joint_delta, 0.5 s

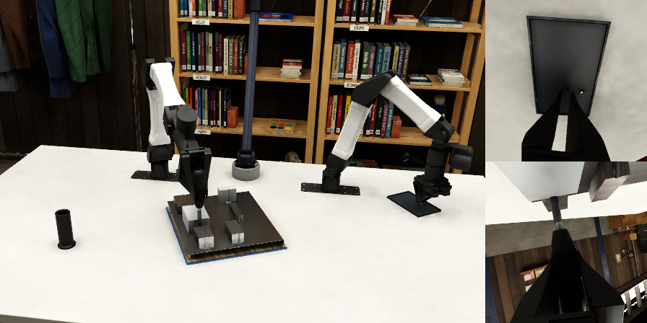R joints 30 1 119 -5 90 0, 466 -66 152, 78 46 -43, -50 86 0, 32. L joints -68 15 109 56 90 -42, 144 580 28, 0 -1 -100, -43 90 -1, 14. Camera 1689 208 791, -91 -12 -40, -14 99 2

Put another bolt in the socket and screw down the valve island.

R500500500500500500490 L521476528495503330496
